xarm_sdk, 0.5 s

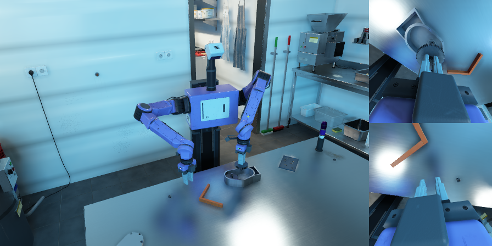R 498 -285 89, 0 2 -100, 50 -86 -1, 26. L 490 30 143, 0 -2 -100, 71 -71 1, 11. Base. Camera 1581 -510 964, -88 18 -43, 22 97 -5
right.set_servo_cartesian([497.9, -285.4, 88.8, -179.2, -0.4, 30.3])
right.set_gripper_position(238)
left.set_servo_cartesian([490.4, 30.0, 143.2, 179.2, 1.0, 45.1])
left.set_gripper_position(100)
base.move(0.0, 0.0, 0.0)

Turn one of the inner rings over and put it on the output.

right.set_servo_cartesian([501.6, -318.8, 87.1, -179.9, -0.1, 29.8])
left.set_servo_cartesian([490.6, 30.5, 144.8, 179.1, 1.0, 45.2])
left.set_gripper_position(1)
